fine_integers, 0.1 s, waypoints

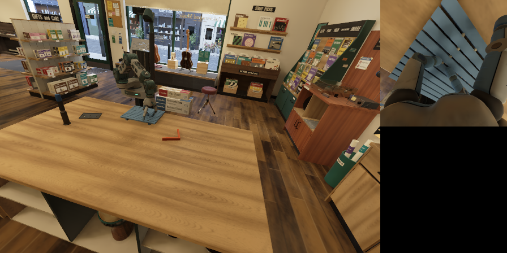R 447 380 44, 0 0 -100, 2 -100 0, 18, tips 0 -19 157, 123 0 139, 0 18 157, -122 0 139. Base. Camera 1580 959 695, -84 -16 -51, -24 96 10
44701,37969,4358,-31406,-294,4,1815,0,-1899,15716,12274,0,13895,0,1816,15724,-12237,0,13887,0,0,0

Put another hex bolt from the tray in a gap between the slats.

44670,37945,4325,-31400,-416,4,1793,0,-1930,15711,12351,0,13822,0,1811,15742,-12369,0,13759,4,0,0
